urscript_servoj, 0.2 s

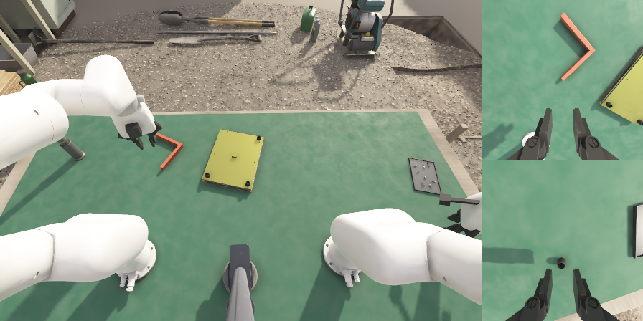R joints 7 -33 -87 146 -48 47 -104, 136 -687 71, 0 0 -100, 88 -48 0, 30. L joints 3 -28 2 148 1 60 20, 379 299 200, 0 -1 -100, 28 -96 1, 30. Camera -90 -1 795, 55 -1 -84, -2 -100 0
servoj([0.1185, -0.5826, -1.5241, 2.5531, -0.8422, 0.8250, -1.8178]) # right
rq_move(169) # right
servoj([0.0539, -0.4897, 0.0397, 2.5854, 0.0243, 1.0427, 0.3534]) # left
rq_move(170) # left

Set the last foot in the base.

servoj([0.2060, -0.5651, -1.6460, 2.5556, -0.8843, 0.7580, -1.8017]) # right
servoj([0.0536, -0.4890, 0.0405, 2.5845, 0.0237, 1.0437, 0.3550]) # left
